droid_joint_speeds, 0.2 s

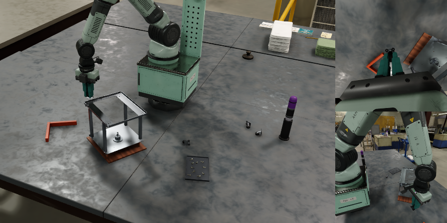R joints 25 35 -11 122 16 24 -52, 336 -252 152, 0 0 -100, -7 100 0, 11. Camera 1627 649 1026, -79 -31 -53, -39 92 4

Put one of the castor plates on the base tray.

[-0.27, -0.31, 0.06, -0.22, -0.38, 0.49, -0.20, 1.00]
